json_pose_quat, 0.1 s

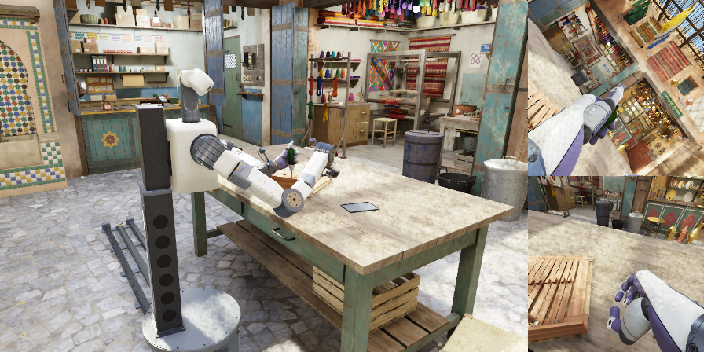R 660 -62 113, -8 49 -87, 99 17 0, 1, tips 17 35 106, 18 59 108, 6 43 74, -10 40 66, -21 39 60. L 609 59 209, 78 -59 23, -57 -81 -16, 0, tips 68 -94 79, 21 -46 88, 5 -39 81, -11 -36 77, -29 -45 78. Base. Camera -282 -1467 609, 39 88 -28, 91 -41 -1
{"right": {"position": [0.660, -0.062, 0.113], "rotation": [0.198, -0.621, -0.739, -0.168], "gripper": 0.001, "thumb": [0.017, 0.035, 0.106], "index": [0.018, 0.059, 0.108], "middle": [0.006, 0.043, 0.074], "ring": [-0.010, 0.040, 0.066], "little": [-0.021, 0.039, 0.060]}, "left": {"position": [0.609, 0.059, 0.209], "rotation": [0.188, 0.571, -0.246, 0.760], "gripper": 0.000, "thumb": [0.068, -0.094, 0.079], "index": [0.021, -0.046, 0.088], "middle": [0.005, -0.039, 0.081], "ring": [-0.011, -0.036, 0.077], "little": [-0.029, -0.045, 0.078]}, "base": [0.000, 0.000, 0.000]}

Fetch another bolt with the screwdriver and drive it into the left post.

{"right": {"index": [0.018, 0.059, 0.107]}, "left": {"position": [0.609, 0.059, 0.215], "rotation": [0.187, 0.573, -0.248, 0.758], "thumb": [0.064, -0.095, 0.080], "index": [0.021, -0.045, 0.083], "middle": [0.005, -0.040, 0.076], "ring": [-0.011, -0.036, 0.073], "little": [-0.029, -0.045, 0.077]}}
